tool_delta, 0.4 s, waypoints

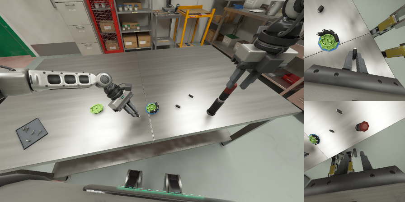R 291 228 264, 0 100 0, 100 0 -9, 34. L -87 432 282, 55 79 -25, -42 1 -91, 13. Base. Head 5 50. Camera 498, 0 77 64, 100 0 0

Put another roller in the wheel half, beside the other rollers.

R500500500 L505492501461485558495 B500500500
